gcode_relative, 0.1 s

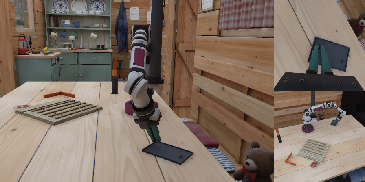R 12 423 796, -36 -38 -85, -84 53 11, 6. Camera 188 1221 1149, -13 -97 -22, -99 12 2

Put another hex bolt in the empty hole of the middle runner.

G91 G1 X18.6 Y-11.2 Z3.6 A2.3 B1.5 C-1.0 S0.2
